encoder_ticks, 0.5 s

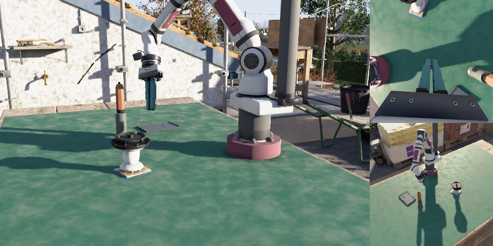R joints 51 30 107 5 69 58, 281 -204 130, 14 40 -91, 61 -75 -24, 5. Camera 615 1044 391, -33 -91 -24, -94 34 -1
2623,2387,3268,2110,2833,2706,5

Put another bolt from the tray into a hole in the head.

2532,2461,3275,2252,3022,2286,0
